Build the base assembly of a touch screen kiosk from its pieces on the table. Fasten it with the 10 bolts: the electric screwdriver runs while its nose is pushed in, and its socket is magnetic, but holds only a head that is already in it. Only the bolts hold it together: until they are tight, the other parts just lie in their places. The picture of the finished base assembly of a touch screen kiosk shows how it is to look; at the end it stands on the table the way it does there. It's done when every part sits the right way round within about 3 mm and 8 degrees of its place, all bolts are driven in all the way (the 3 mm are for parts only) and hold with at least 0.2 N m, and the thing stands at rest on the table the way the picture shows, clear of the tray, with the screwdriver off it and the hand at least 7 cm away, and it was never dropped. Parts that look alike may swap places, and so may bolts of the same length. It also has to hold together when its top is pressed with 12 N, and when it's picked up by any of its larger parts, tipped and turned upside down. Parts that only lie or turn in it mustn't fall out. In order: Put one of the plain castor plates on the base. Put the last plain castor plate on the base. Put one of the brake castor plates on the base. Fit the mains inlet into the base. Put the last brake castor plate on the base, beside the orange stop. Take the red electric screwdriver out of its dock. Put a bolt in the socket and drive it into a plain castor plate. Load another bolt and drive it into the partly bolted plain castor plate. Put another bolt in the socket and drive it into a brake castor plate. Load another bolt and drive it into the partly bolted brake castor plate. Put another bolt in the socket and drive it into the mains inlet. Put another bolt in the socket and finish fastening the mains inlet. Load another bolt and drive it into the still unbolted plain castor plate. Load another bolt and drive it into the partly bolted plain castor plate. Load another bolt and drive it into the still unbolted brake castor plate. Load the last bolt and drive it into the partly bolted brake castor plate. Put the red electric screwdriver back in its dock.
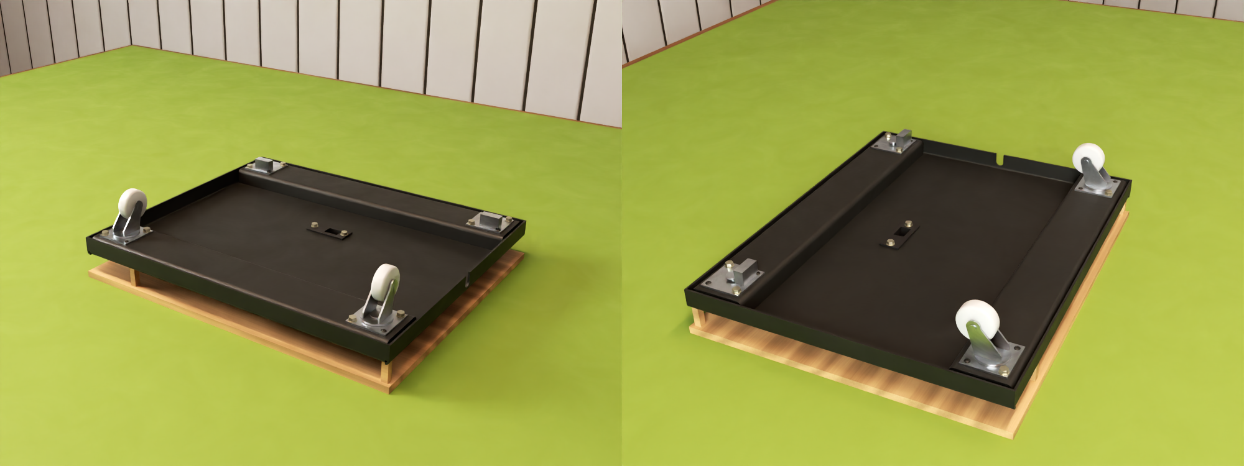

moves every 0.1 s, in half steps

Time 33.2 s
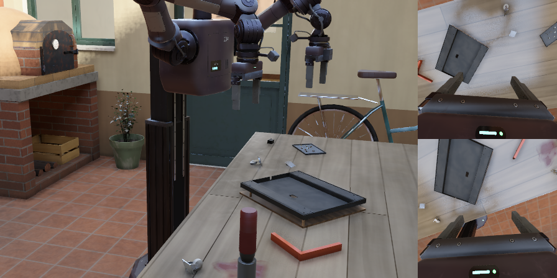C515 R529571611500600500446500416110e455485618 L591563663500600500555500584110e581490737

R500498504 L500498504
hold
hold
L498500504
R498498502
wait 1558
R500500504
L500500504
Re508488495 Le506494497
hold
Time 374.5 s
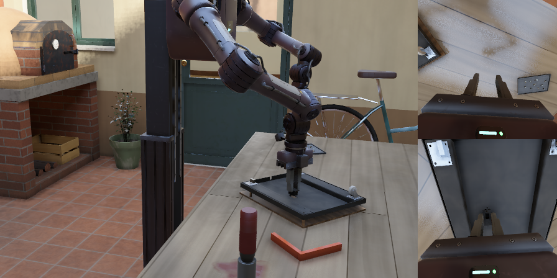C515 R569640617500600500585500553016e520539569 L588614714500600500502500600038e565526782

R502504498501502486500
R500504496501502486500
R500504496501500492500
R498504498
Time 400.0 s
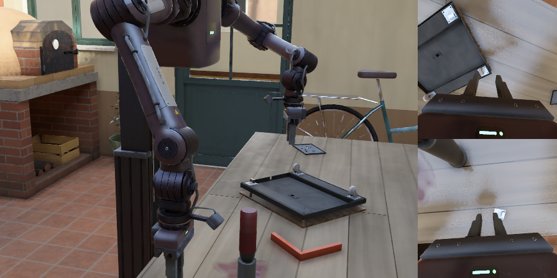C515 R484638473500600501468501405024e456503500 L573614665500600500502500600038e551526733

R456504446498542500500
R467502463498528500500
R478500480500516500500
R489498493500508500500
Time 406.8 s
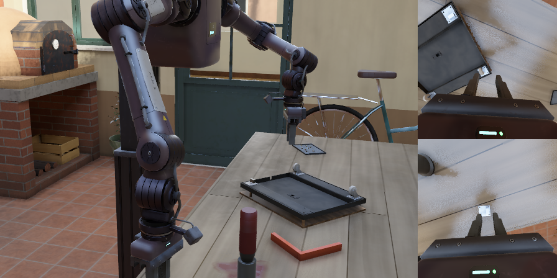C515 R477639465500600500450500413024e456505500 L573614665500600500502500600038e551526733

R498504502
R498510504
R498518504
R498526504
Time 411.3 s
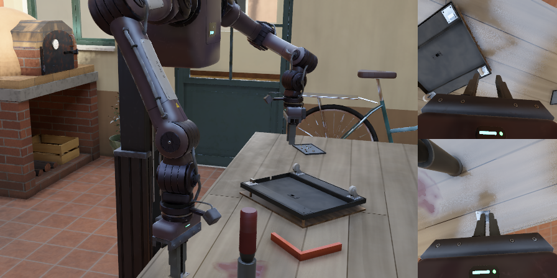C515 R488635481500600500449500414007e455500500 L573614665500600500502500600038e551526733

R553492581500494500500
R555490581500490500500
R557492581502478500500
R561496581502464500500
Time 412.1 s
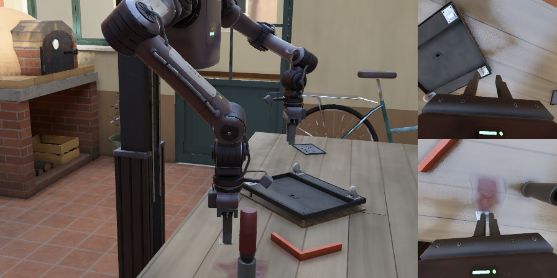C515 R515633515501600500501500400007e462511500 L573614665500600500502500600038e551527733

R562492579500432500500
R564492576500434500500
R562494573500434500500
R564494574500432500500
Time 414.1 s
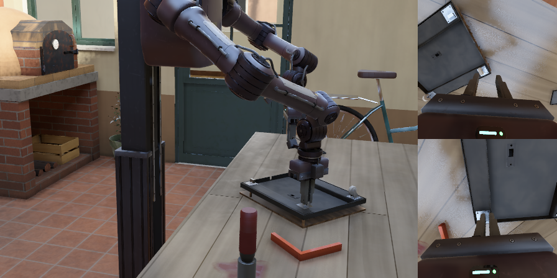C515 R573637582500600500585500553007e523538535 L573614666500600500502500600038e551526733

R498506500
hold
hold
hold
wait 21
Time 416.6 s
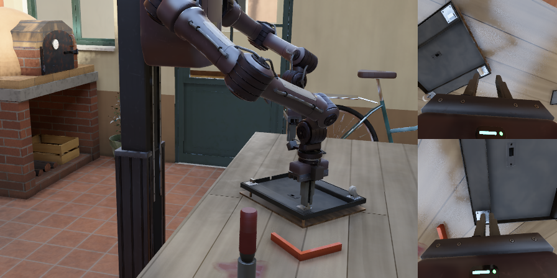C515 R573638582500600500585500552007e523539535 L573614666500600500502500600038e551526733

R498500496500500502500
R496502496
R496502496500498500500
R494502496
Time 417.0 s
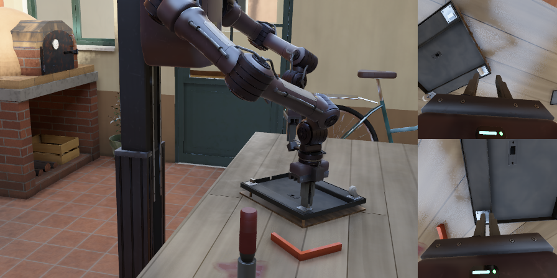C515 R573638582499600500585501553007e523539535 L574614666500600500502500600038e551526733

hold
hold
hold
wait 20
R498502500
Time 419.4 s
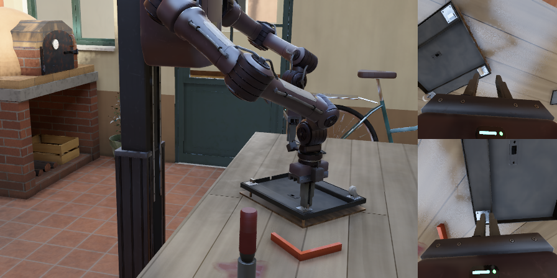C515 R573638581499600500585501553007e523539535 L573614666500600500502500600038e551526733

R498504500
R498504500
R498504498
R498504498
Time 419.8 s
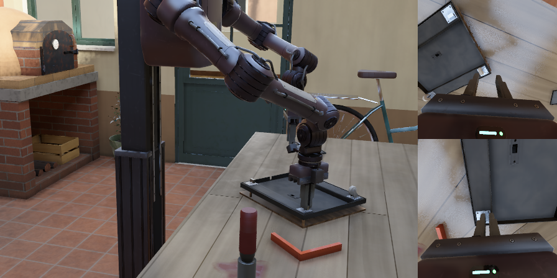C515 R573640581499600500585501553007e523539536 L573614666500600500502500600038e551526733

R498502500500500500500
hold
hold
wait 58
R498500500500500500514
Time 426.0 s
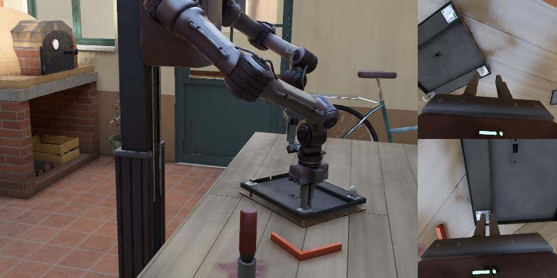C515 R573640581499600500585501553007e524539536 L573614666500600500502500600038e551526733

R498500500500500500511
hold
hold
hold
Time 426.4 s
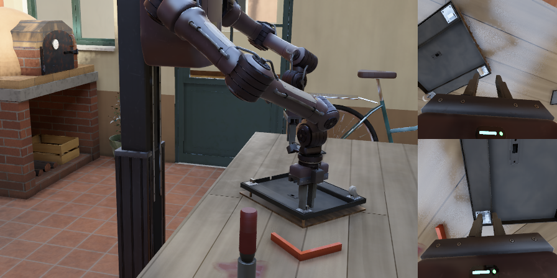C515 R573640582499600500585501553018e524539536 L574614666500600500502500600038e551526733

hold
hold
R498494498
R498486498
R498472498
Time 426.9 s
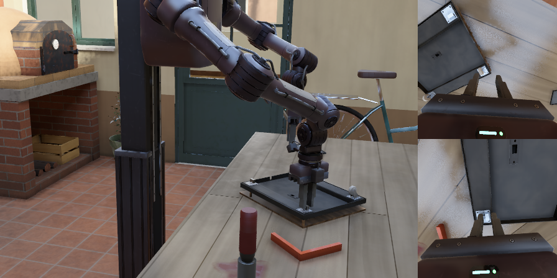C515 R573638581499600500585501553018e524539536 L573614666500600500502500600038e551526733

R494458498500502500540
R489448487500506500540
R484444471500510500540
R476450454500518500535e480472452
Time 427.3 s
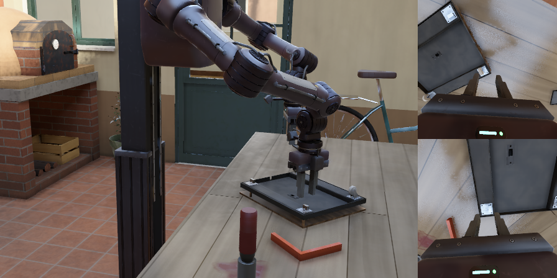C515 R571628578499600500587501549039e522535530 L574614666500600500502500600038e551526733

R467458439500524500500e475462444
R462466429500528500500
R458472424500530500500
R457474420500532500500
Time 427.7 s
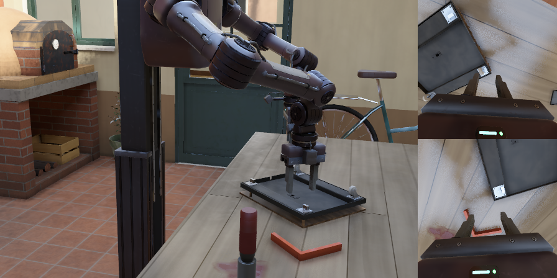C515 R564620564500600500595501530060e512528516 L573614666500600500502500600038e551526733

R457472418500532500500
R457472418500532500500
R459472418502532500500
R459472416502532500500
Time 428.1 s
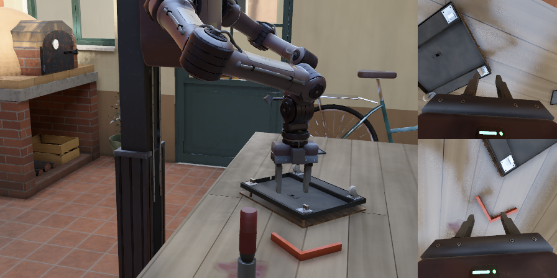C515 R555614545500600500600500506060e497522506 L573614665500600500502500600038e551526733

R459472414500532500500
R459472416500532500500
R459472420500532502500e445460481
R459472420500532502500
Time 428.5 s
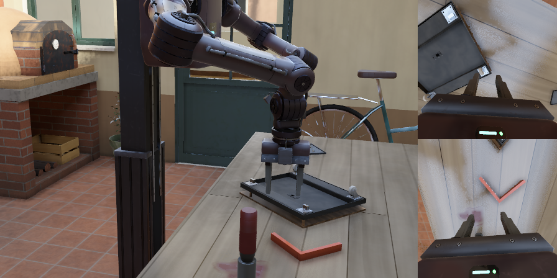C515 R546608527500600501598500481060e482514500 L573614665500600500502500600038e551526733

R459472418500532500500
R457474418500532500500
R457474420498532500500
R459472420498532500500
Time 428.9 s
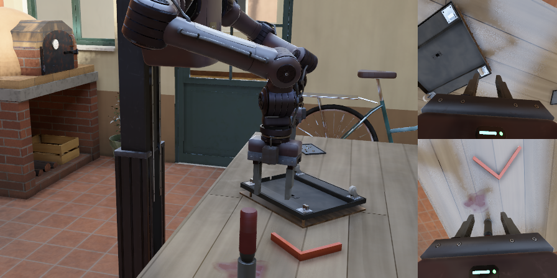C515 R537602508500600500590500457060e469506499 L573614665500600500502500600038e551526733

R458470422500532500500
R458472424500532500500
R460472424500532500500
R464472431500530500500
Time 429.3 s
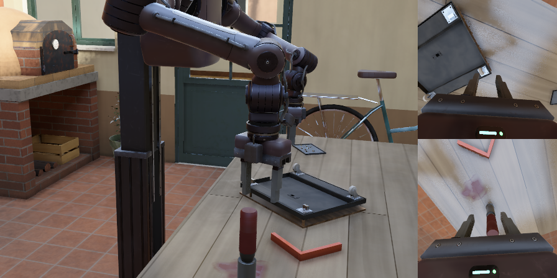C515 R528596491500600501577500436060e460500499 L573614665500600500502500600038e551526733

R467476439500524500500
R476482456500516500500
R484488475498510500500
R491494489498506500500
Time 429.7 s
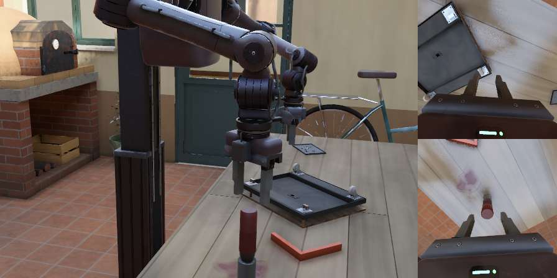C515 R523592480500600501568500426060e457497500 L573614665500600500502500600038e551526733

hold
hold
hold
hold
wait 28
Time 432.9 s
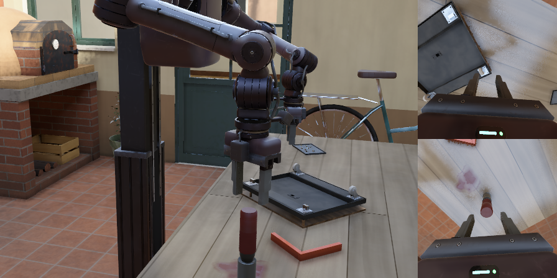C515 R523592480500600500567500426060e456497500 L573614665500600500502500600038e551526733

R500504504
R498512504
R496524502
R498538502
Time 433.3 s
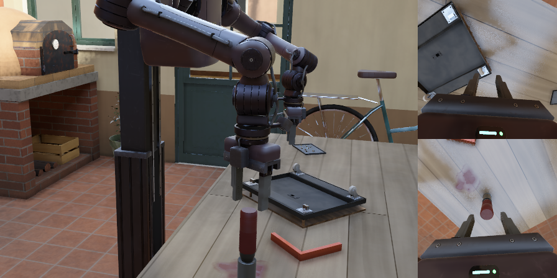C515 R523597480500600500567500426060e457498500 L573614665500600500502500600038e551526733

R498552502
R496560504
R496558506
R496552506
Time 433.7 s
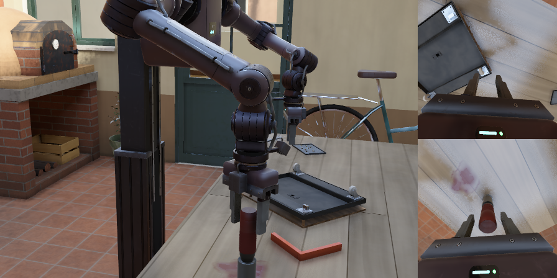C515 R522610480500600501567500426060e461502499 L573614665500600500502500600038e551526733

R498542504
R500532502
R498522502
R498512504
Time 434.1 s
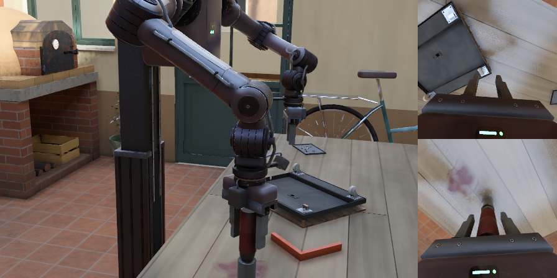C515 R522617480500600500567500426060e463505499 L573614665500600500502500600038e551526733

R498504502
hold
hold
R500498502500500500460
R500498502500500500460
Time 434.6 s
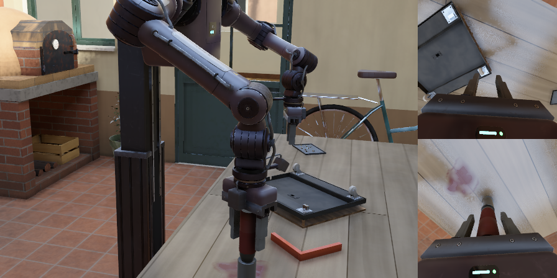C515 R522617480500600500567500426060e464505499 L573614665500600500502500600038e551526733

R498498502500500500460
hold
hold
R500498502500500500460
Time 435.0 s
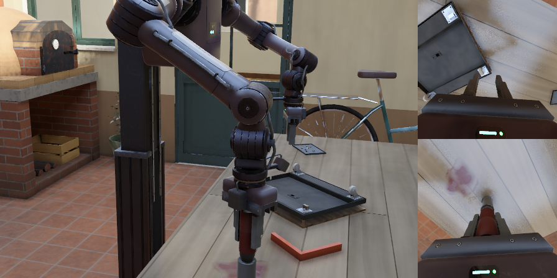C515 R522617480500600500567500426035e464505499 L573614665500600500502500600038e551526733

R498498504500500500465
hold
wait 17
R498496504
R498492504
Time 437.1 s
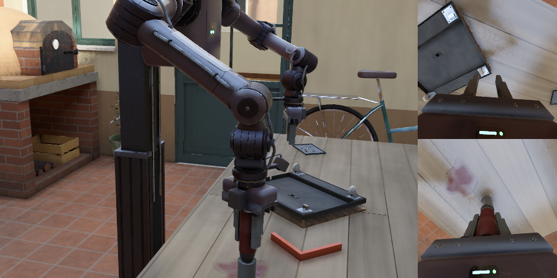C515 R522617480500600500567500426035e463505499 L573614665500600500502500600038e551526733

R498480504
R498466504
R498448502
R500436502
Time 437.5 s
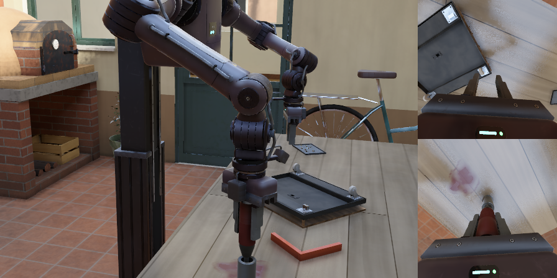C515 R522611480500600500567500426035e461502499 L573614665500600500502500600038e551526733

R500426500
R500420500
R500420500
R498426504
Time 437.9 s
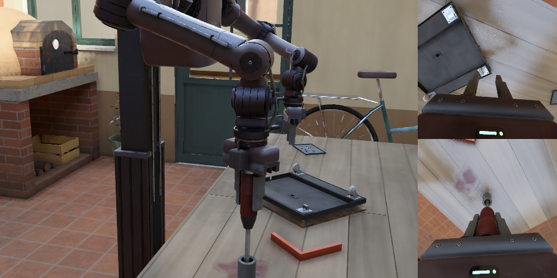C515 R522595480500600500567500426035e456497500 L573614665500600500502500600038e551526733

R498440506
R500456504
R500472502
hold
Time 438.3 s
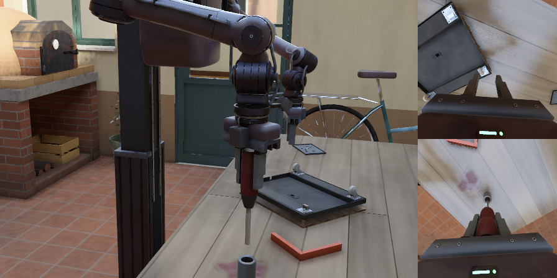C515 R522585480500600500567500426035e454495500 L573614665500600500502500600038e551526733

hold
R500496504
hold
hold
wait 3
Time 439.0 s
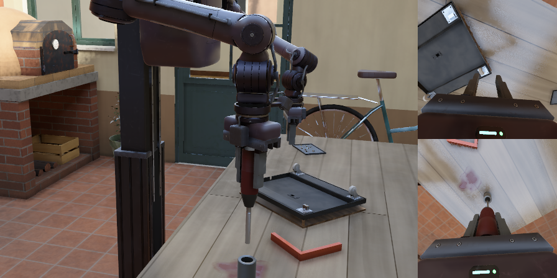C515 R522585480500600500567500426035e454495500 L573614665500600500502500600038e551526733

B500501500
B500507500
B500517500
B500528500
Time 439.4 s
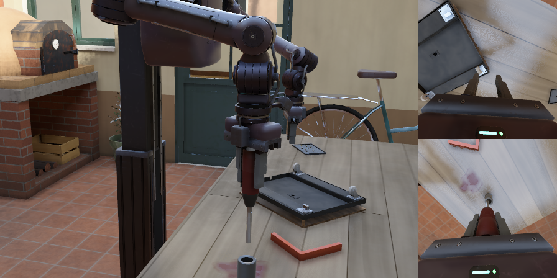C515 R523586484500600501567501426035e455495504 L574614669501600500502500600038e551526736

B500538501
B500547501
B500554501
B500559501
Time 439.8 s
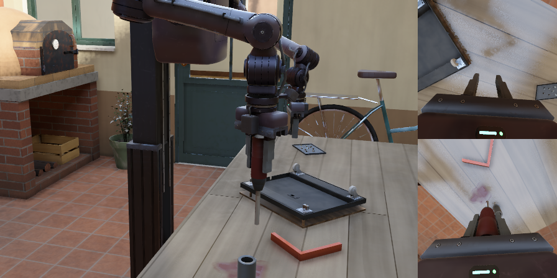C515 R530585506500600500567500426035e461495523 L581614691500600500501500600038e556526756

B501561501
B501562501
B500561501
B500557501
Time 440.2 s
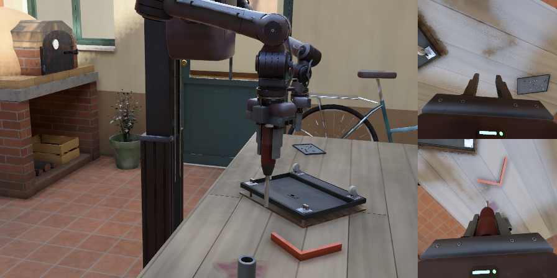C515 R538585532500600500567500426035e469495549 L588614718500600500501500600038e564526782

B500551501
B500544501
B500536500
B500526500
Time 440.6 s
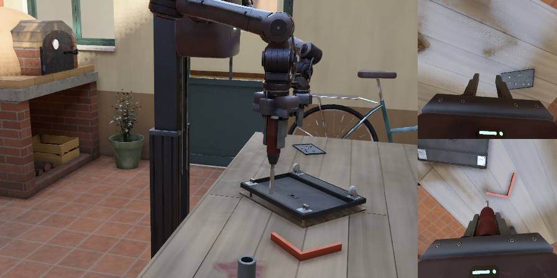C515 R543585551500600500567500426035e475495568 L593614736500600499501501600038e569526801

B500515500
hold
hold
hold
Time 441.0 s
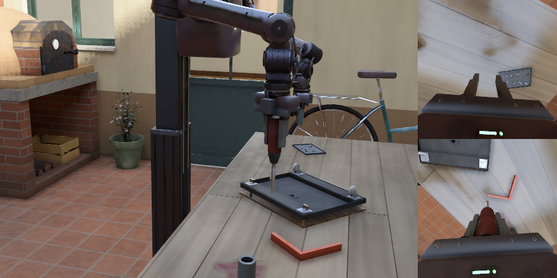C515 R544585552500600500567500426035e476495572 L593614737500600500501500600038e570526805

hold
hold
hold
hold
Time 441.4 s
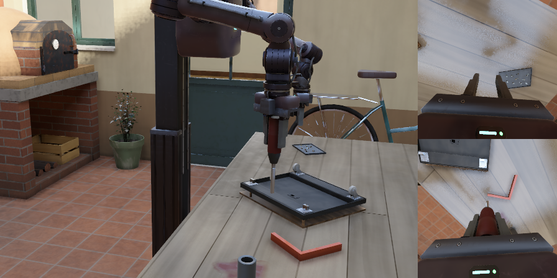C515 R544585552500600500567500426035e476495572 L593614738500600500501500600038e570526805

hold
hold
hold
hold
